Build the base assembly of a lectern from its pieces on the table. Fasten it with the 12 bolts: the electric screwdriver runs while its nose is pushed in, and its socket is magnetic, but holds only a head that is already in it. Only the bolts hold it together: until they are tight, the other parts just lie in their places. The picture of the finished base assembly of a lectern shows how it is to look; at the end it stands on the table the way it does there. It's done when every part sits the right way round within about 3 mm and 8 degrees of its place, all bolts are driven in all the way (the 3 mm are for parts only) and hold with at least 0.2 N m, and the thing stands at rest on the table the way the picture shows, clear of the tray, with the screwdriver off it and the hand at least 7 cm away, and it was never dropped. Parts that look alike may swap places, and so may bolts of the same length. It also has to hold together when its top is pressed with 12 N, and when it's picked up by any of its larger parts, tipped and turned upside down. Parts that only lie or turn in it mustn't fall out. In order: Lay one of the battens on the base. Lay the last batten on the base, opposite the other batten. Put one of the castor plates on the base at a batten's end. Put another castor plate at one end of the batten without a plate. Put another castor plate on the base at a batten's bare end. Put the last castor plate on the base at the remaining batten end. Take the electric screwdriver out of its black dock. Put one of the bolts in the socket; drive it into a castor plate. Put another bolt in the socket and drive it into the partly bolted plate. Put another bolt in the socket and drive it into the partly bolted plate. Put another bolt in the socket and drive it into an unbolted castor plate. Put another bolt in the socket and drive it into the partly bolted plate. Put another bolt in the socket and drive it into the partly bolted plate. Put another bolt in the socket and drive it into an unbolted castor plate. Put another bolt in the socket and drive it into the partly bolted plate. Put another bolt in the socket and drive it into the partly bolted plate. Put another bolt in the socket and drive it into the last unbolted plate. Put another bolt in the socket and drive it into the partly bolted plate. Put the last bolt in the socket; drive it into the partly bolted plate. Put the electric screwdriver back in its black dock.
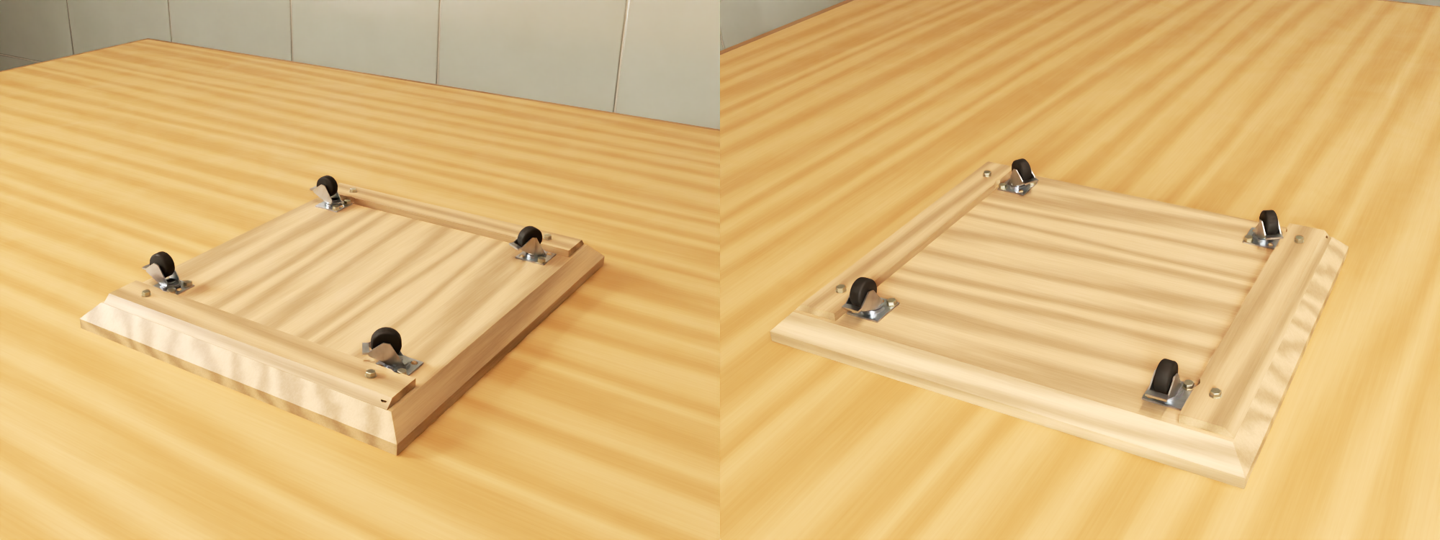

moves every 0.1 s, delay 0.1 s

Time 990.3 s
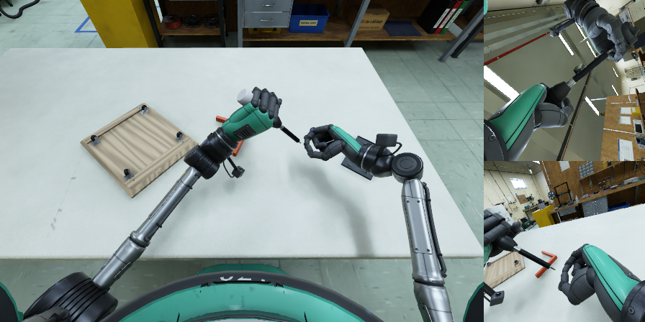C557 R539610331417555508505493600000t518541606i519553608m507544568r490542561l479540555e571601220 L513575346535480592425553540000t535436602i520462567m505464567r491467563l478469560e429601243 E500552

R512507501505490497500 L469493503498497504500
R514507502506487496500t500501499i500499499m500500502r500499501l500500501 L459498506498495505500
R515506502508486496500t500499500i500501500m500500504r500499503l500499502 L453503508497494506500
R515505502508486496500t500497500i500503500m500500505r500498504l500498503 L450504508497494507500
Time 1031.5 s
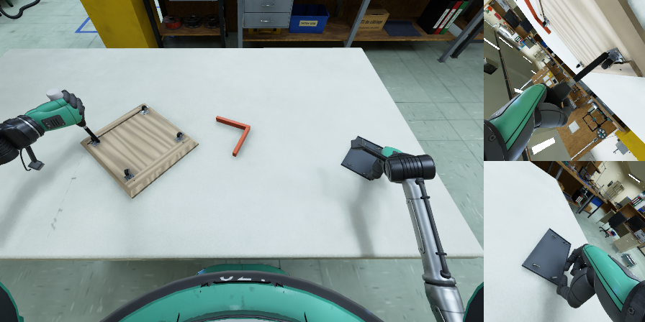C557 R597634327505600506563492577001t518535606i518559608m506543574r490540566l478539559e576599220 L374602370474508596405483475000t535436602i520462567m505464567r491467563l478469560e380568240 E500552

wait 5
L500504499
hold
L500505499
hold
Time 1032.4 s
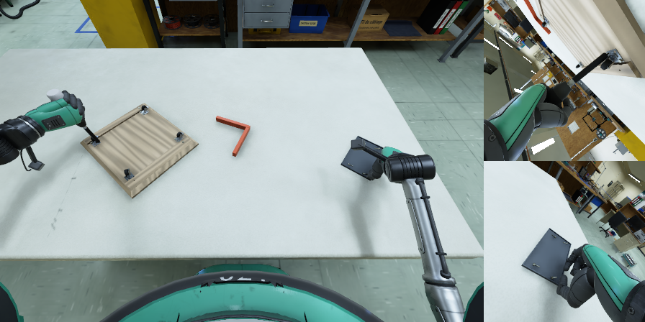C557 R597634327505600506563492577001t518535606i518559608m506543574r490540566l478539559e576599220 L374602370474508596405483475000t535436602i520462567m505464567r491467563l478469560e381569240 E500552

hold
hold
hold
L500505499r500491493
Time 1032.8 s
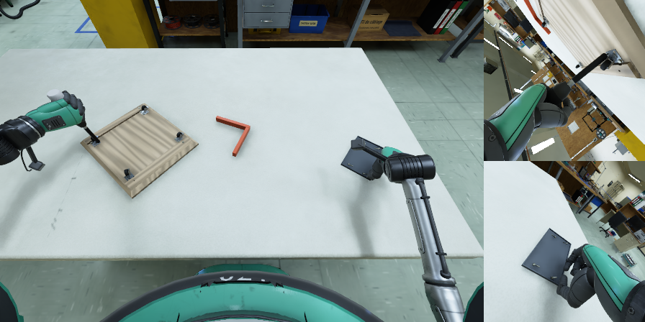C557 R597634327505600506563492577001t518535606i518559608m506543574r490540566l478539559e576599220 L374602370474508596405484475000t535436602i520462567m505464567r491467563l478469560e381569240 E500552

hold
hold
hold
hold
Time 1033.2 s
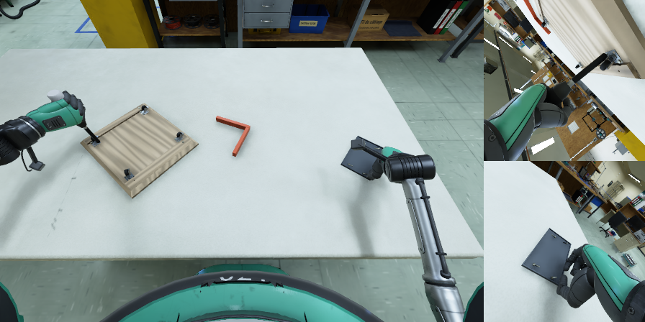C557 R597634327505600506563492577001t518535606i518559608m506543574r490540566l478539559e576599220 L374603370474509596405484475000t535436602i520462567m505464567r491467563l478469560e381569240 E500552

Li501492489r499491493
L501505499m500492493
hold
hold
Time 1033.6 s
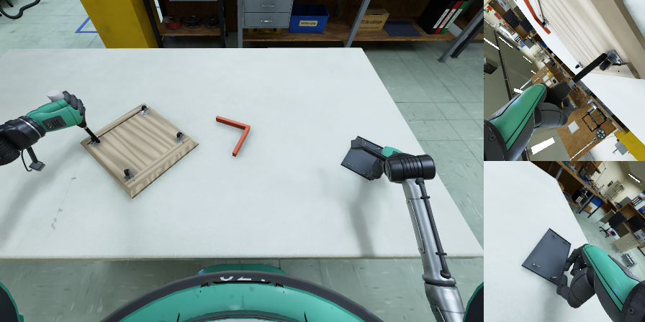C557 R597634327505600506563492577001t518535606i518559608m506543574r490540566l478539559e576599220 L374603370474509596405483475000t535436602i520462567m505464567r491467562l478469560e381569240 E500552

Lr498491494
hold
L500505499
Lm500491494
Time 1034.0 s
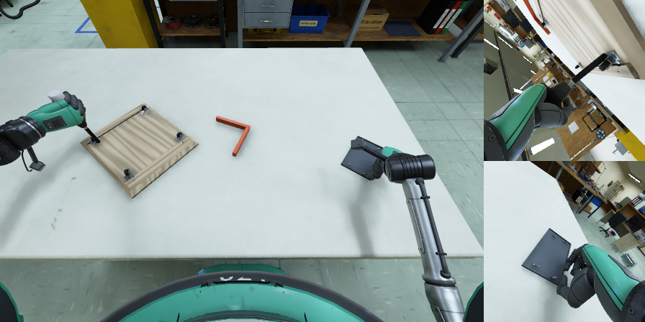C557 R597634327505600506563492577001t518535606i518559608m506543574r490540566l478539559e576599220 L374603370474509596405483475000t535436602i520462567m506464567r490467563l478469560e381569240 E500552

hold
Lr499491493
hold
hold
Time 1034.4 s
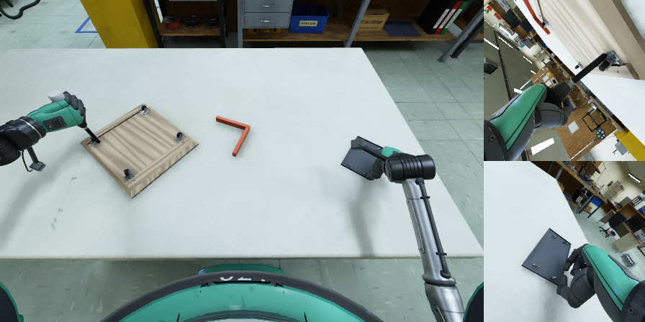C557 R597634327505600506563492577001t518535606i518559608m506543574r490540566l478539559e576599220 L374603370474509596405483475000t535436602i520462567m506464567r491467563l478469560e381569240 E500552

L500505499
hold
hold
Li500492489
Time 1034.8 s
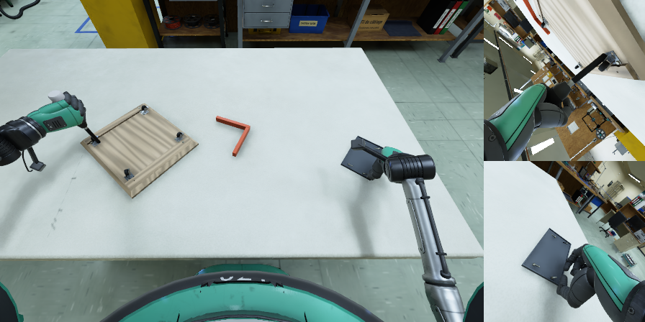C557 R597634327505600506563492577001t518535606i518559608m506543574r490540566l478539559e576599220 L374603370474509596405484475000t535436602i520462567m506464567r491467563l478469560e381569240 E500552

hold
hold
L500505499
hold
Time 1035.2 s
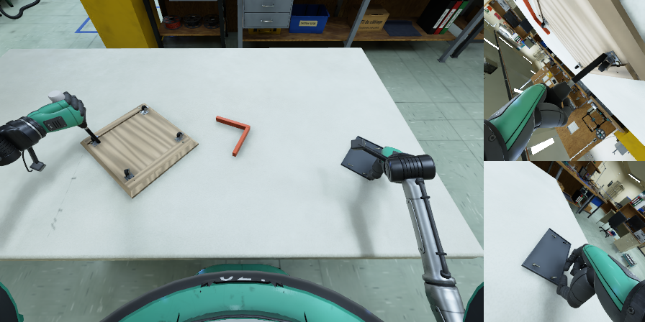C557 R597634327505600506563492577001t518535606i518559608m506543574r490540566l478539559e576599220 L374603370474509596405484475000t535436602i520462567m506464567r491467563l478469560e381569240 E500552

hold
hold
hold
hold
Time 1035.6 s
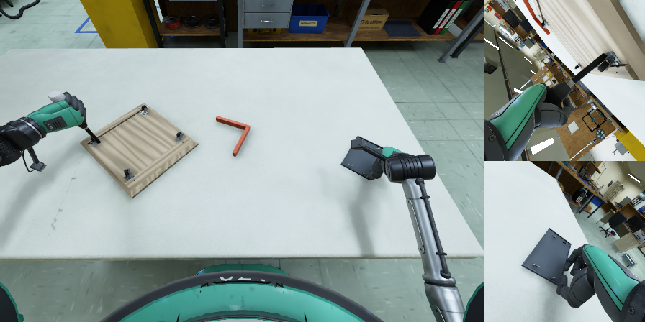C557 R597634327505600506563492577001t518535606i518559608m506543574r490540566l478539559e576599220 L374604370474509596405484475000t535436602i520462567m506464567r491467563l478469560e381569241 E500552

L501505499
hold
hold
hold
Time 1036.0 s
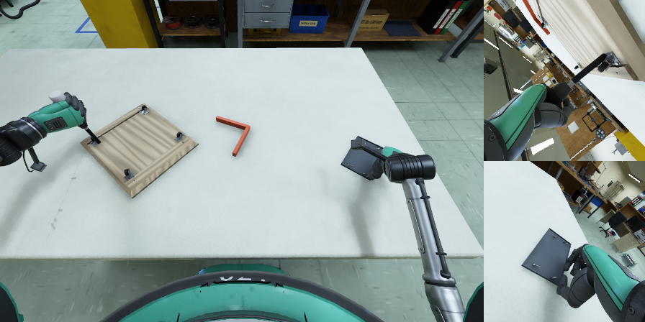C557 R597634327505600506563492577001t518535606i518559608m506543574r490540566l478539559e576599220 L374604370473509596405483475000t535436602i520462567m506464567r491467562l478469560e381569240 E500552

hold
hold
hold
hold
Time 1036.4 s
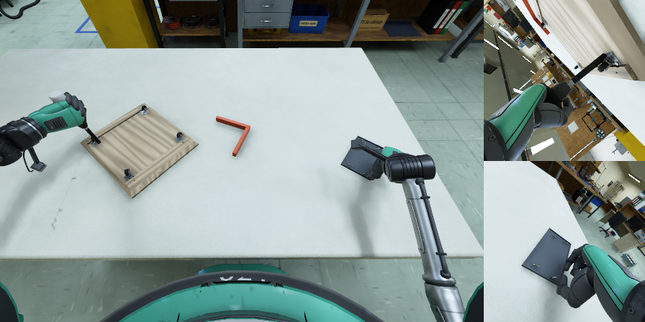C557 R597634327505600506563492577001t518535606i518559608m506543574r490540566l478539559e576599220 L374604370473509596405483475000t535436602i520462567m506464567r491467562l478469560e381569241 E500552

Lr500491494
L500498498
L501490498
L501490498
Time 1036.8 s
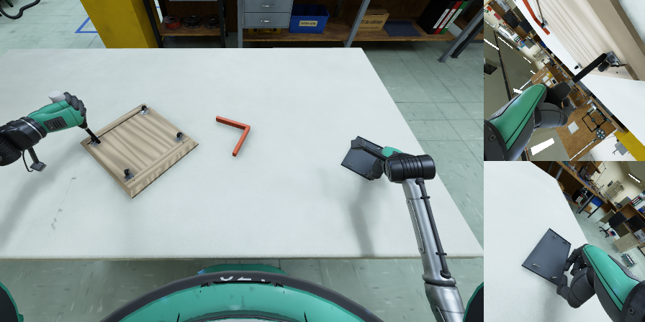C557 R597634327505600506563492577001t518535606i518559608m506543574r490540566l478539559e576599220 L374603370474509596405483475000t535436602i520462567m506464567r491467563l478469560e380568239 E500552

R500499500 L501490499m499491494
Lr499491493l499489488
hold
Lr498491493
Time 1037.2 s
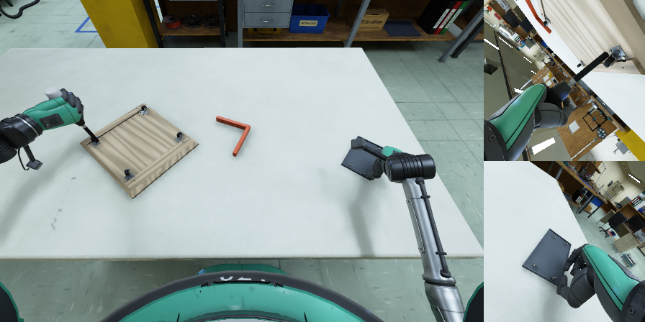C557 R597634327505600506563492577001t518535606i518559608m506543574r490540566l478539559e576599220 L374600369474508596405483475000t535436602i520462567m505464567r491467563l478469560e380567239 E500552

hold
hold
hold
hold
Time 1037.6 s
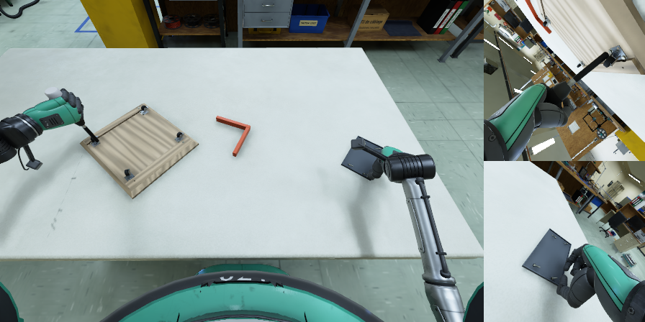C557 R597634327505600506563492577001t518535606i518559608m506543574r490540566l478539559e576599220 L374600369474508596405483475000t535436602i520462567m505464567r491467563l478469560e380567239 E500552

L500495500
L501491500
L501486500
L500484499
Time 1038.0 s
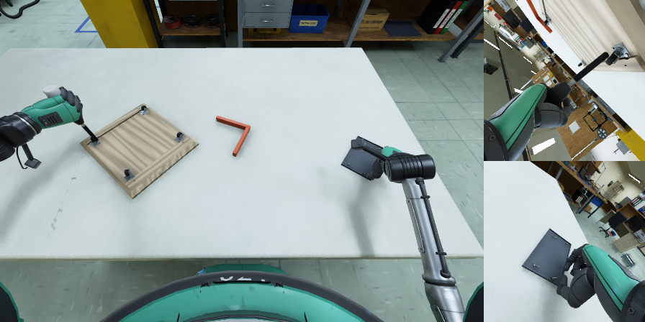C557 R597634327505600506563492577001t518535606i518559608m506543574r490540566l478539559e576599220 L375598369474508596405483475000t535436602i520462567m505464567r491467563l478469560e379565238 E500552

L495486499499500499500
L489492498499500498500
L485496498500499497500
L483499498500499497500m500492494
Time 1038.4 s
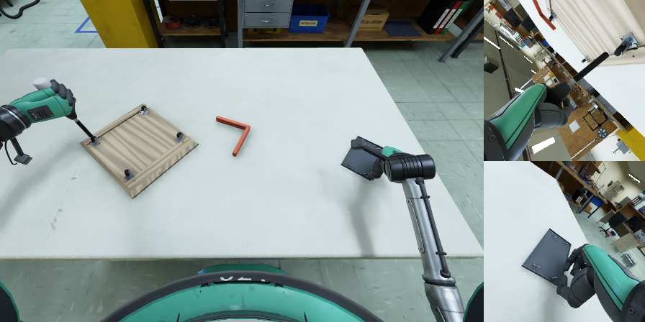C557 R597634327505600506563492577001t518535606i518559608m506543574r490540566l478539559e576599220 L371593369474509596404485475000t535436602i520462567m505464567r491467563l478469560e377563238 E500552

L485502499500499497500
L489506499
L495511500500500499500
L499513501
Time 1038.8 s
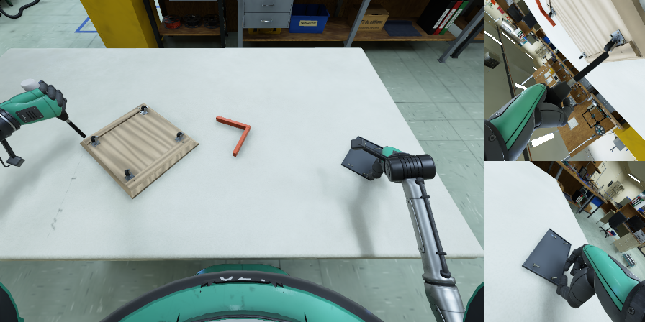C557 R597634327505600506563492577001t518535606i518559608m506543574r490540566l478539559e576599220 L366595369473509596404488474000t535436602i520462567m505464567r491467563l478469560e379565240 E500552

L501513501
L502510501
L502506500i501493489
L501502500
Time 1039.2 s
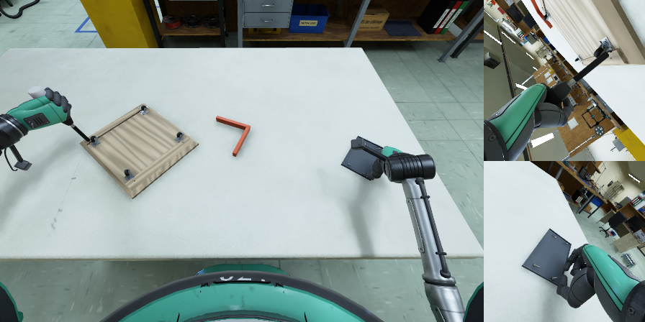C557 R597634327505600506563492577001t518535606i518559608m506543574r490540566l478539559e576599220 L366601369473509596404488474000t535436602i520462567m505464567r491467563l478469560e381568241 E500552

L500500500l500490488
hold
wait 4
L500500500
L500502500
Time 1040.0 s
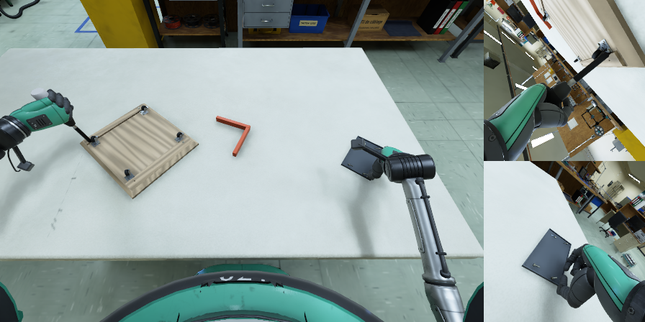C557 R597634327505600506563492577001t518535606i518559608m506543574r490540566l478539559e576599220 L366601369473509596404488474000t535436602i520462567m505464567r491467563l478469560e381568242 E500552

L501504499r499491493
L501505499
L501507499
Li500492489
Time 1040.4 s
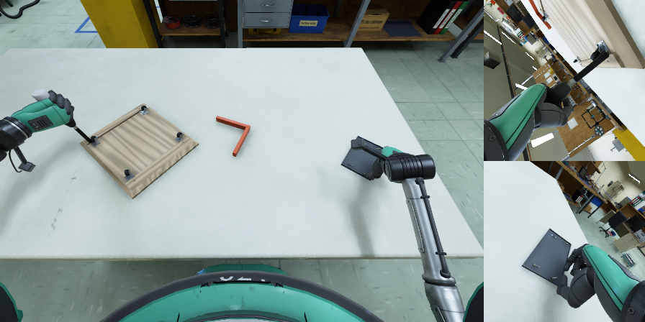C557 R597634327505600506563492577001t518535606i518559608m506543574r490540566l478539559e576599220 L366602370473509596404488474000t535436602i520462567m505464567r491467563l478469560e381569242 E500552

hold
L500505500
hold
hold
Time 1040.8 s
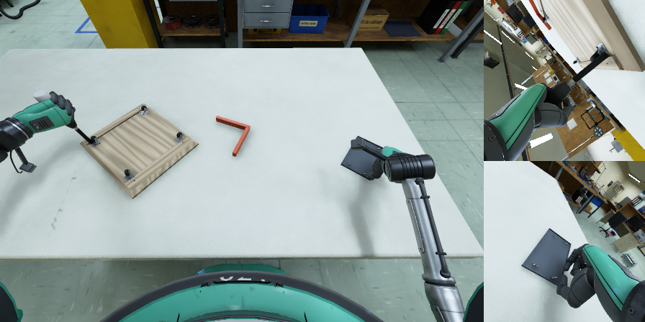C557 R597634327505600506563492577001t518535606i518559608m506543574r490540566l478539559e576599220 L366603370473510596404489474000t535436602i520462567m505464567r491467562l478469560e381569242 E500552

L500504500
Ll499490488
hold
hold
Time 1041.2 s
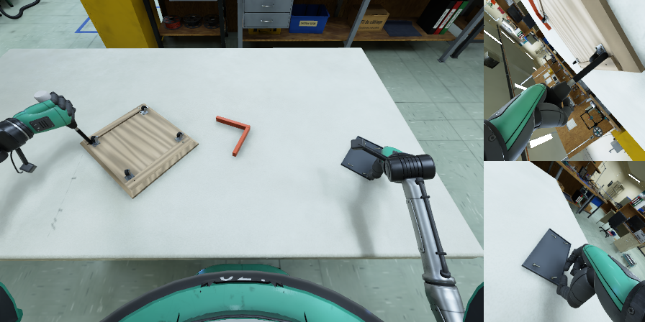C557 R597634327505600506563492577001t518535606i518559608m506543574r490540566l478539559e576599220 L366603369473510596404489474000t535436602i520462567m505464567r491467562l478469560e381569242 E500552

L500504500
Lm500491494r500491494
L500505500
hold
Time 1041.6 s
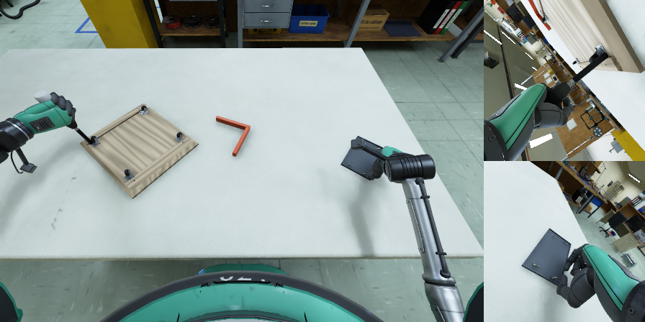C557 R597634327505600506563492577001t518535606i518559608m506543574r490540566l478539559e576599220 L366604369473510596404489474000t535436602i520462567m506464567r491467562l478469560e381569242 E500552

hold
L500505500
Lr499491494
hold
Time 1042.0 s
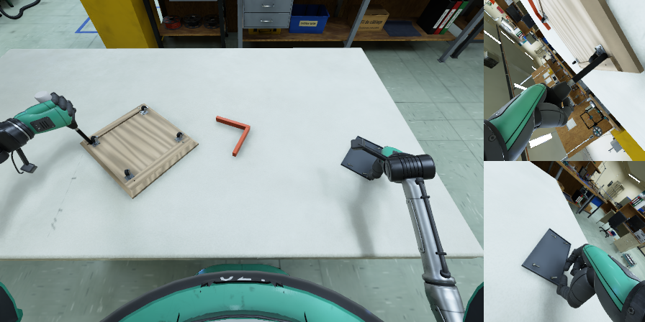C557 R597634327505600506563492577001t518535606i518559608m506543574r490540566l478539559e576599220 L366604369473511596404488474000t535436602i520462567m506464567r491467563l478469560e381569243 E500552

L500505500l500489488
Lr498491494
hold
hold
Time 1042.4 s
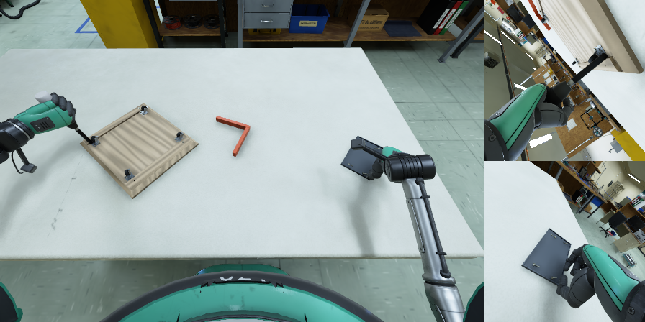C557 R597634327505600506563492577001t518535606i518559608m506543574r490540566l478539559e576599220 L366604370473511596404488474000t535436602i520462567m506464567r491467563l478469560e381569243 E500552

L500498500
L500489500
L500490499501500500500
L500490500r499491493
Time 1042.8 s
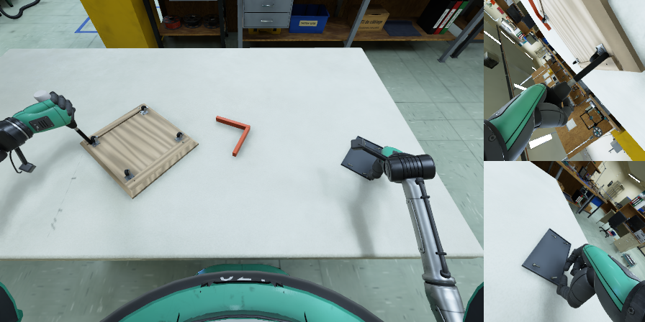C557 R597634327505600506563492577001t518535606i518559608m506543574r490540566l478539559e576599220 L366602369473510596404488474000t535436602i520462567m506464567r490467563l478468560e381568241 E500552

hold
hold
hold
hold
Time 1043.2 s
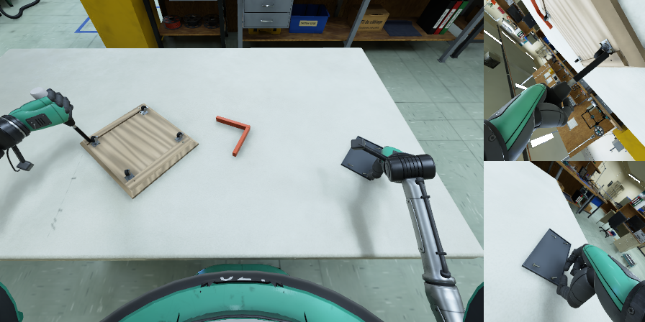C557 R597634327505600506563492577001t518535606i518559608m506543574r490540566l478539559e576599220 L366601369473509596404489474000t535436602i520462567m506464567r491467563l478468560e380568241 E500552

Ll499490488
L500499499
L500498499
L500496500
L499492500
L499489500
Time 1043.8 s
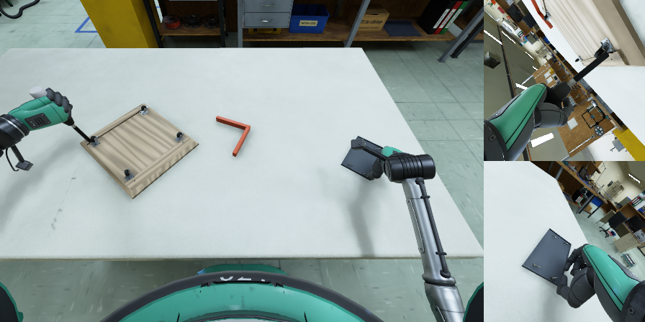C557 R597634327505600506563492577001t518535606i518559608m506543574r490540566l478539559e576599220 L366599369473509596404489474000t535436602i520462567m506464567r491467563l478469560e380567241 E500552

L499487499
L499487499
L499488499
L499490499
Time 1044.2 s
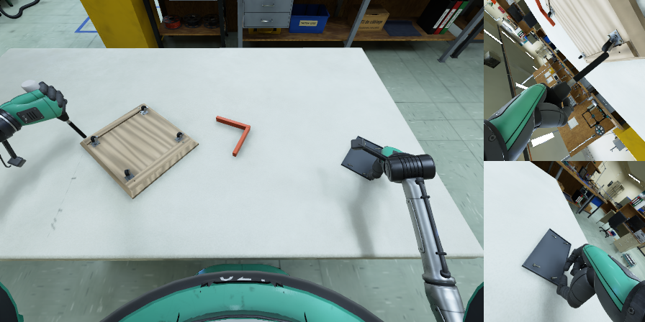C557 R597634327505600506563492577001t518535606i518559608m506543574r490540566l478539559e576599220 L365594369473509596404489474000t535436602i520462567m506464567r491467563l478469560e378564240 E500552

L500493499
L500496500
hold
hold
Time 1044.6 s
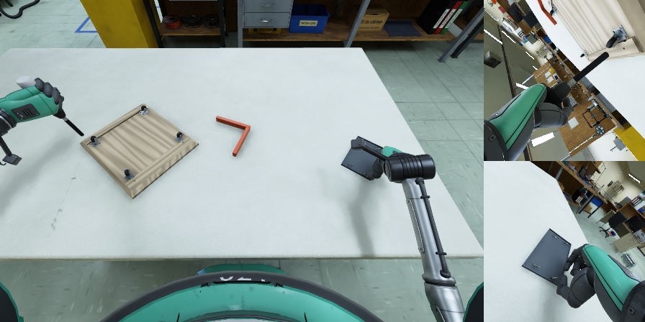C557 R597634327505600506563492577001t518535606i518559608m506543574r490540566l478539559e576599220 L365593369473509596404489474000t535436602i520462567m506464567r491467563l478469560e378563239 E500552

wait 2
R501500501
R509500511
R516499521
R513498518 Ll500490487
R506499507
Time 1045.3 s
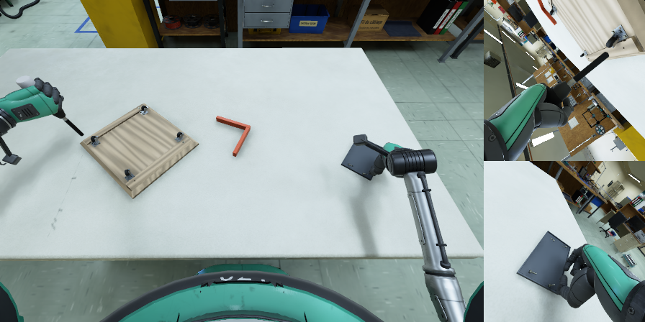C557 R601634333505600506563492577001t518535606i518559608m506543574r490540566l478539559e578599226 L365593369473509596404489474000t535436602i520462567m506464567r491467563l478469560e378563239 E500552

hold
hold
L500499499
Lm499492494
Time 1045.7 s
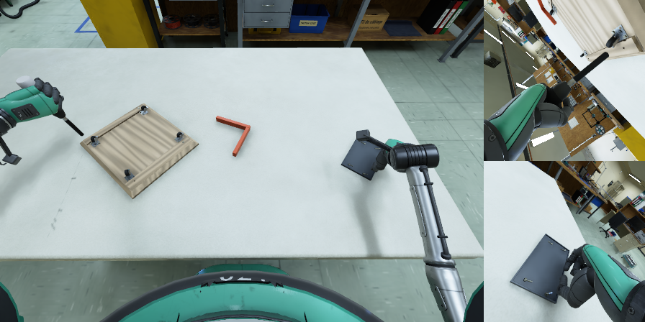C557 R602634334505600506563492577001t518535606i518559608m506543574r490540566l478539559e579599227 L365593369473509596404489474000t535436602i520462567m506464567r491467563l478469560e378563239 E500552

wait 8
Ll500489488
hold
hold
Lm500491494
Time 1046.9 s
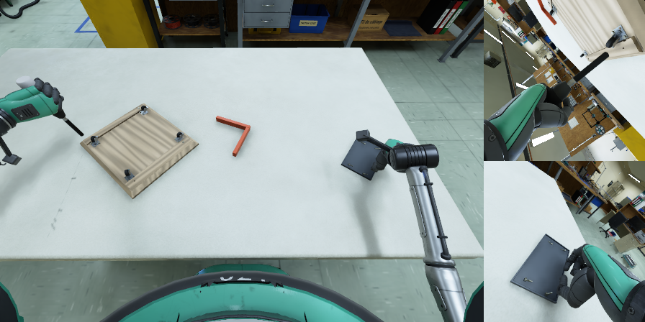C557 R602634333505600506563492577001t518535606i518559608m506543574r490540566l478539559e579599227 L365593369473509596404489474000t535436602i520462567m505464567r491467562l478469560e378563239 E500552

hold
hold
hold
Ll499490488
hold
hold
hold
Lr500491493
hold
hold
Lr499491493
hold
hold
hold
hold
Lr498491493
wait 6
R500497501500499500500
R500491503500496500500 Lr499491494
R500489506499491500500
R500493512499483500500
R500497517499477500500
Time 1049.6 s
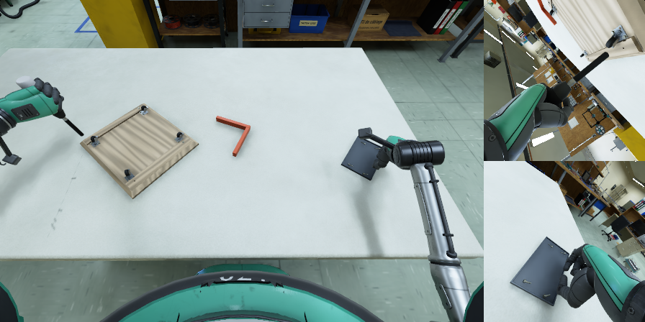C557 R601631336504600506555493583001t518535606i518559608m506543574r490540566l478539559e583597228 L365593369473509596404489474000t535436602i520462567m505464567r491467563l478469560e378563239 E500552

R500499519499475500500
R500499519499475500500
R499499518499475500500
R499499518499475501500 Lr499491493
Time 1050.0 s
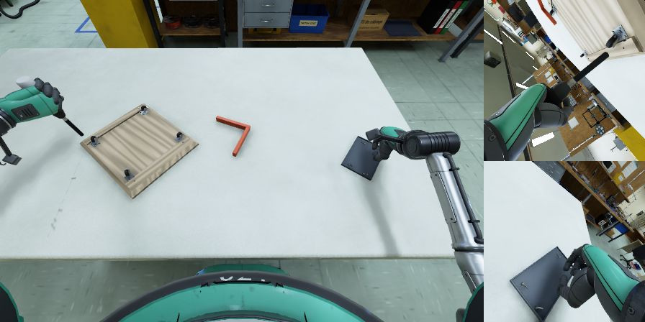C557 R601631344503600505521495598001t518535606i518559608m506543574r490540566l478539559e594591234 L365593369473509596404489474000t535436602i520462567m505464567r491467563l478469560e378563239 E500552

R499499519499475501500
R500499519499475500500
R500499519499475500500
R499499520499475501500
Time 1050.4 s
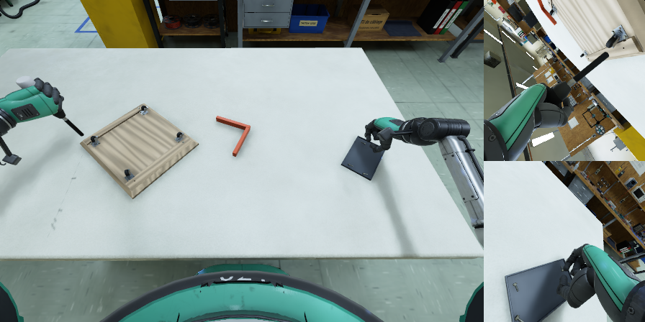C557 R601631352502600503484498599001t518535606i518559608m506543574r490540566l478539559e600584245 L365593369473509596404489474000t535436602i520462567m505464567r491467563l478469560e378563239 E500552

R499499520499475501500 Lm500492494
R500499519499475500500
R499500519499475500500
R499500517499477500500
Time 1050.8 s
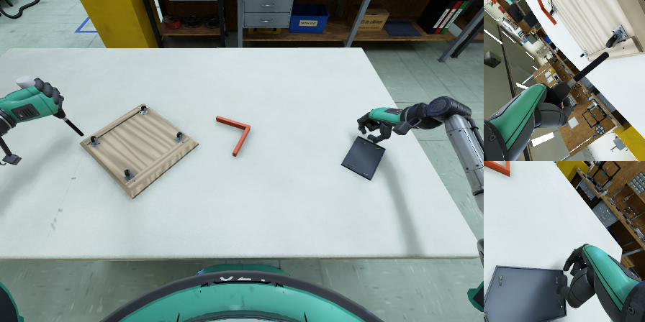C557 R600631360501600501449500586001t518535606i518559608m506543574r490540566l478539559e599578261 L365593369473509596404489474000t535436602i520462567m506464567r491467563l478469560e378563239 E500552

R499499514500482500500
R499498509500488500500
hold
hold
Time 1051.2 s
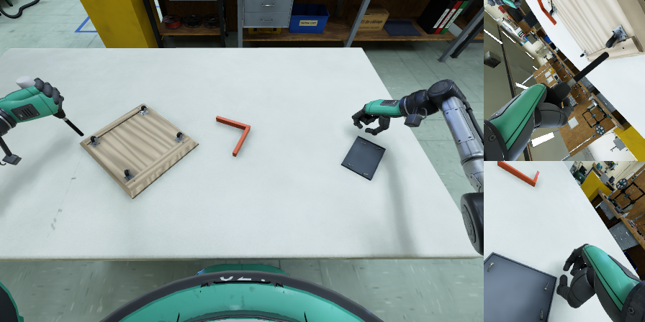C557 R600630365500600500430500571001t518535606i518559608m506543574r490540566l478539559e595573271 L365593369473509596404489474000t535436602i520462567m506464567r491467563l478469560e378563239 E500552

hold
R501500500
hold
hold
